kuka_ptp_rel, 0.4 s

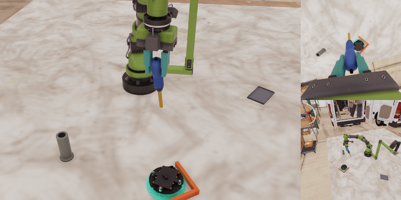R joints -18 35 -8 37 -49 140 -30, 467 126 363, 0 0 -100, 17 98 0, 35. Camera 1184 208 787, -80 -11 -59, -13 99 0

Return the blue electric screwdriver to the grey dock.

PTP_REL {A1 1.19, A2 -3.23, A3 -3.23, A4 -0.37, A5 -4.92, A6 8.16, A7 0.98}
GRIP(0.0)
